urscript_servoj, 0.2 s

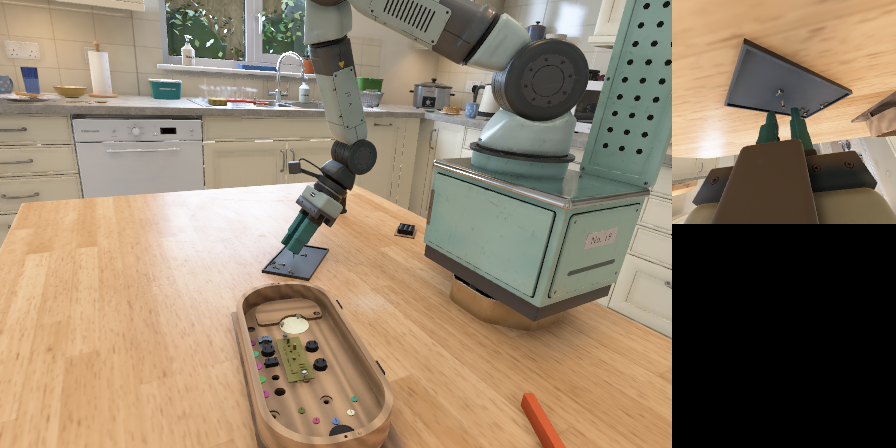R joints 38 61 -20 133 129 56 3, 291 -295 35, 57 -2 -82, 3 100 0, 20. Camera 606 414 370, -47 -81 -35, -87 48 7
servoj([0.6650, 1.0620, -0.3526, 2.3152, 2.2504, 0.9756, 0.0595])
rq_move(200)

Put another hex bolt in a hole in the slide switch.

servoj([0.6632, 1.0679, -0.3504, 2.3125, 2.2564, 0.9772, 0.0573])
rq_move(211)
